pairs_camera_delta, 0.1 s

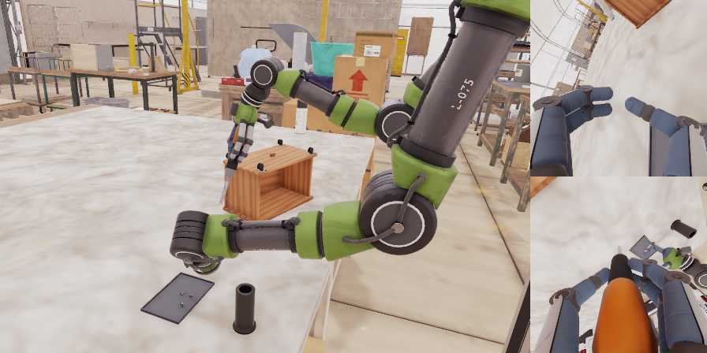R -84 -57 1024, -27 96 -6, 44 7 -89, 19, tips 0 -17 145, 12 20 146, -12 18 147. L -167 147 901, -31 -10 94, 42 88 23, 14, tips 0 16 129, 12 -15 130, -12 -15 131. Base. Camera 565, 4 -93 -35

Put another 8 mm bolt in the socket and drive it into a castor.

R: position x=+1 y=+0 z=+0 rotation rx=+0.0 ry=+0.0 rz=+0.2 grip=-15 thumb thumb_x=+0 thumb_y=+20 thumb_z=-9 index index_x=+0 index_y=-18 index_z=-7 middle middle_x=+0 middle_y=-17 middle_z=-6 | L: position x=-4 y=+8 z=-12 rotation rx=-10.6 ry=+6.8 rz=+20.5 grip=+4 thumb thumb_x=+0 thumb_y=+2 thumb_z=+0 index index_x=+0 index_y=-2 index_z=+0 middle middle_x=+0 middle_y=-2 middle_z=+0 | base forward=+0 left=+0 turn_left=+0.0
